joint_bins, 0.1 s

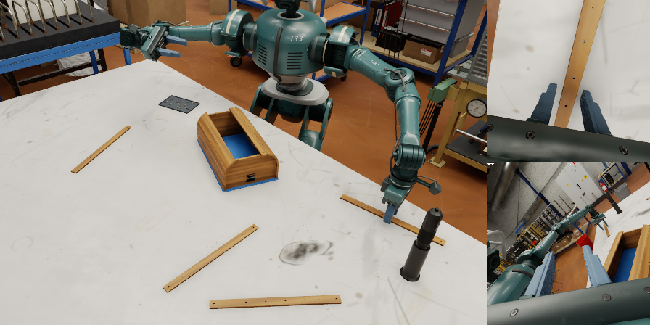R joints 71 74 -56 96 -9 72 -43, 426 -238 1095, 0 100 0, 86 0 -50, 40. L joints 96 49 -121 41 -67 76 66, 547 532 776, 0 0 -100, 98 -21 0, 36. Torso joints 259. Base. Camera 1487 496 1586, -72 -34 -60, -43 90 1

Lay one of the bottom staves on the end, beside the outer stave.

128 128 128 128 128 128 128 93 127 128 128 128 128 128 128 76 128 128 128 128
